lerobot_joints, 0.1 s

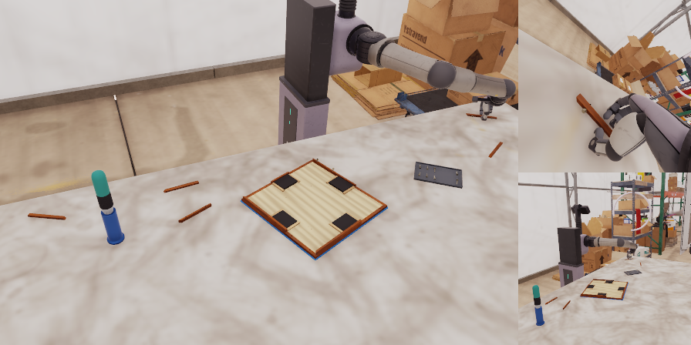R joints 93 75 67 76 -47 -54 -73, 494 -360 -2, 0 1 -100, 57 82 1, 10, tips 14 23 90, 15 56 91, 5 36 63, -8 34 55. Torso joints 656. Base. Camera -862 -1488 914, 28 74 -61, 94 -35 0
{"j1.pos": 93.3, "j2.pos": 74.8, "j3.pos": 67.4, "j4.pos": 76.4, "j5.pos": -47.3, "j6.pos": -54.2, "j7.pos": -72.7, "grip.pos": 13, "thumb_x.pos": 14.3, "thumb_y.pos": 23.4, "thumb_z.pos": 90.4, "index_x.pos": 14.5, "index_y.pos": 55.8, "index_z.pos": 91.4, "middle_x.pos": 5.5, "middle_y.pos": 36.4, "middle_z.pos": 62.5, "ring_x.pos": -8.2, "ring_y.pos": 33.8, "ring_z.pos": 55.3, "t1.pos": 656.1, "forward.pos": 0.0, "left.pos": 0.0, "turn_left.pos": 0.0}

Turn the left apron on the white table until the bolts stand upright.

{"j1.pos": 93.0, "j2.pos": 74.6, "j3.pos": 67.4, "j4.pos": 76.0, "j5.pos": -46.9, "j6.pos": -54.1, "j7.pos": -73.1, "grip.pos": 13, "thumb_x.pos": 14.4, "thumb_y.pos": 24.0, "thumb_z.pos": 90.9, "index_x.pos": 14.2, "index_y.pos": 55.7, "index_z.pos": 91.4, "middle_x.pos": 5.5, "middle_y.pos": 36.9, "middle_z.pos": 62.0, "ring_x.pos": -8.2, "ring_y.pos": 33.8, "ring_z.pos": 55.4, "t1.pos": 656.1, "forward.pos": -0.1, "left.pos": 0.0, "turn_left.pos": 0.0}
